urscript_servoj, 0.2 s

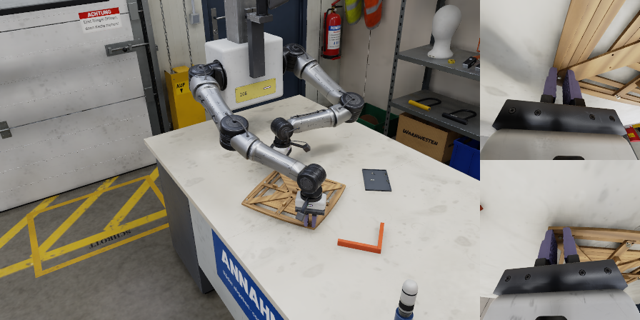R joints 77 13 -90 38 -95 78 -108, 702 -174 26, 0 1 -100, -72 -70 0, 14. L joints 68 11 -94 110 67 -90 136, 356 -49 26, 0 0 -100, 59 -81 0, 14. Torso joints 259. Base. Camera 1524 -851 896, -77 40 -51, 49 87 -6
servoj([1.3377, 0.2188, -1.5767, 0.6575, -1.6608, 1.3578, -1.8898]) # right
rq_move(216) # right
servoj([1.1790, 0.1977, -1.6442, 1.9258, 1.1608, -1.5628, 2.3747]) # left
rq_move(216) # left
set_torso([0.259])
set_base([0.000, 0.000, 0.0000])

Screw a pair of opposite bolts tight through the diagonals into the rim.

servoj([1.3379, 0.2181, -1.5767, 0.6559, -1.6605, 1.3583, -1.8908]) # right
servoj([1.1963, 0.1921, -1.6626, 1.9243, 1.1685, -1.5536, 2.2456]) # left
set_base([0.000, 0.000, 0.0001])
